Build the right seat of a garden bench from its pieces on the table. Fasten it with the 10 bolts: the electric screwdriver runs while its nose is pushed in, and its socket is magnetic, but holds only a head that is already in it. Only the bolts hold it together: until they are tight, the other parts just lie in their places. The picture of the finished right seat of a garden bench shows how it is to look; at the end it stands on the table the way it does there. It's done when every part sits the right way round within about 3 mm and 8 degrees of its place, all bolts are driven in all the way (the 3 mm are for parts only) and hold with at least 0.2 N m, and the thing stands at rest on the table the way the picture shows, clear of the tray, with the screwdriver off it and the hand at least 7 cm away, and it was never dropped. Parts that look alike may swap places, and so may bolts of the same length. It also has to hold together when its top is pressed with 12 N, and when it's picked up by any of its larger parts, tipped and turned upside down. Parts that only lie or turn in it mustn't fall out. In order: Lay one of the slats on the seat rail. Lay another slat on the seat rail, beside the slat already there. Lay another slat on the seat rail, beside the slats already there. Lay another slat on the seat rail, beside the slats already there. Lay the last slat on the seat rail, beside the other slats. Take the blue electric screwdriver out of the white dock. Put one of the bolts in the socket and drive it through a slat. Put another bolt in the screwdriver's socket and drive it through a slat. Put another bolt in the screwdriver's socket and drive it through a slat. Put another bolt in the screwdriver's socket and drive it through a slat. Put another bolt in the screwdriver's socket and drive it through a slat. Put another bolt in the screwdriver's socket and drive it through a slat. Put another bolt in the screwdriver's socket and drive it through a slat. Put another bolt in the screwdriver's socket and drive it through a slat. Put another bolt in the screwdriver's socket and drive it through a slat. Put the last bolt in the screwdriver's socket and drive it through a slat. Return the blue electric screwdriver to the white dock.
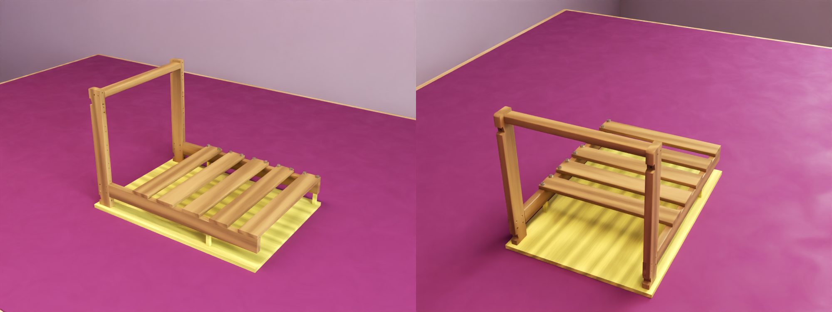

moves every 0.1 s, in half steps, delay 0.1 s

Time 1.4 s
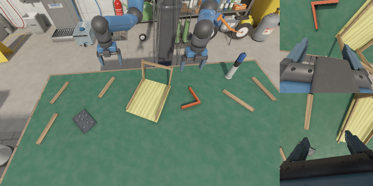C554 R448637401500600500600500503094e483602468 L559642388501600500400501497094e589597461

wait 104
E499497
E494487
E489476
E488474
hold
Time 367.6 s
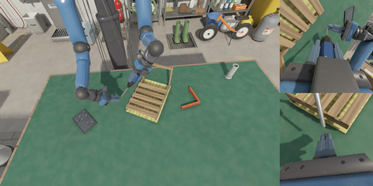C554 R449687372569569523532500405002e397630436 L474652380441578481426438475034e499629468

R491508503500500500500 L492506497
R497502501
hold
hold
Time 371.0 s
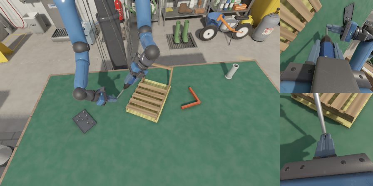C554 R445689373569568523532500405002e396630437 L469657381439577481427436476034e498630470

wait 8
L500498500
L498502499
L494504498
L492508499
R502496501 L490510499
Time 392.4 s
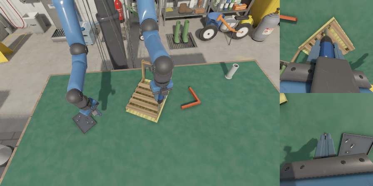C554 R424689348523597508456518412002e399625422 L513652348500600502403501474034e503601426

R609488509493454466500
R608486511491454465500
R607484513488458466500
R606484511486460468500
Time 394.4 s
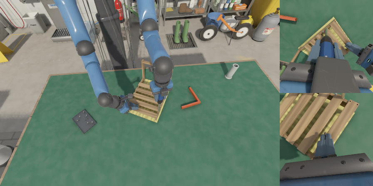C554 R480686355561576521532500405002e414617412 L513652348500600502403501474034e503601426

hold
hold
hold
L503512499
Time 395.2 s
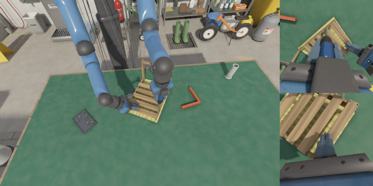C554 R480686355561576521532500405002e414617412 L513653348500600502403501474034e504601426

hold
hold
hold
hold
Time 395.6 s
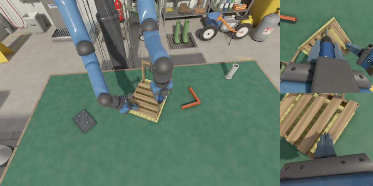C554 R480686355561576521532500405002e414617412 L513653348500600502404501473034e504601426

hold
hold
hold
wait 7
R500506500 L500506500
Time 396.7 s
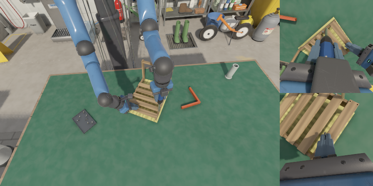C554 R480686355561576521532500405002e414617412 L513653348500600502403501474034e504601426

L500500500
L500486500
L500470500
L500466500
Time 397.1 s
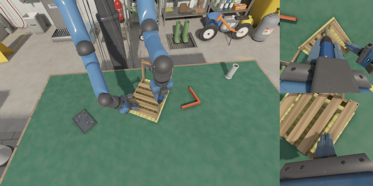C554 R480686355561576521532501405002e414617412 L513651348500600501403501474034e503601426

L500474500
R500500500 L497484501499500502500
R500492500 L492488504
R495482503 L478494520499500508500
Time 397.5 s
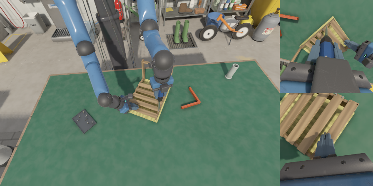C554 R480685355561576521532501405002e414617412 L512646349500600501403500474034e503601426

R487476508 L460496537497500516500
R468476521501500498500 L442500554491498527500
R446478528501500496500 L427502566488496536500
R430484538502500494500 L419506570488496542500
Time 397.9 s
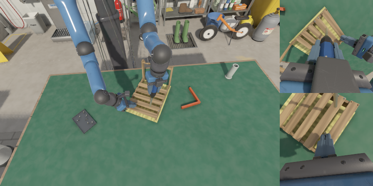C554 R475681357562576521532501405002e411620417 L502646357485599496405484473034e502609434

R420492543503500492500 L418510567487496546500
R419512545503500491500 L419516565487496546500
R424532544503500491500 L421520566489496545500
R430540540503498492500 L429520560492496537500
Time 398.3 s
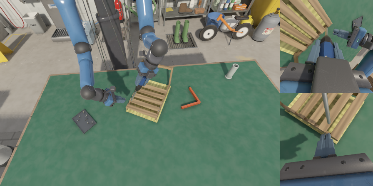C554 R458681366566572522531500405002e401627429 L484649372454587485417451474034e501623453

R438540534502498494500 L439520549493498527500
R454532524 L456520530497500516500
R471520516 L473518510
R487510506 L489512501499500502500
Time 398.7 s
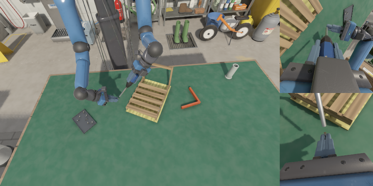C554 R446689373569569523532500405002e396630436 L473654381440578482426437475034e499629468

hold
L500500500
L500498500
hold
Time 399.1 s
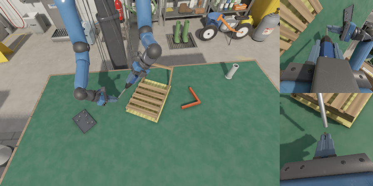C554 R446690373568569523532500405002e396630437 L472655380440577481427437475034e498630469

hold
hold
hold
hold
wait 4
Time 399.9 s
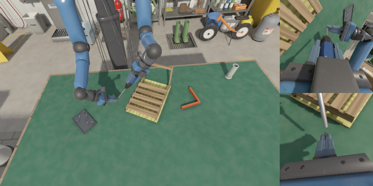C554 R446690373568569523532500405002e396630437 L472655380440578481426437475034e498629469

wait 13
L497500503
L491504503
L488508504
R498498499 L490508505
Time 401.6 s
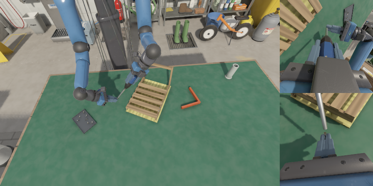C554 R446690373568569523532500405002e396630437 L471656381440578481426437475034e498630469

L494504504
hold
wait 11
L498498499
L496500499
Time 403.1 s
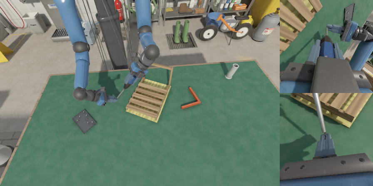C554 R445689373568569523532500405002e396630437 L469657381440578481426437475034e497630470

L496502499
L494504500
L492508499
R501496503501500498500 L490510499
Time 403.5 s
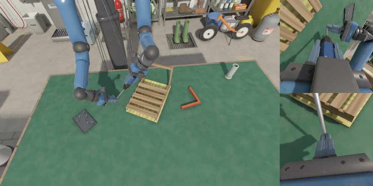C554 R445690373568570523532500405002e396630437 L469658381440578481426437475034e497630470

L490510499
L492508499
L494506500
L497500501
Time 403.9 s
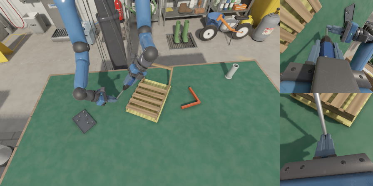C554 R445690373568569523532500405002e396630437 L468659380440578481426437475034e497630470

L503494503
L503494503
L501498503
L499498502
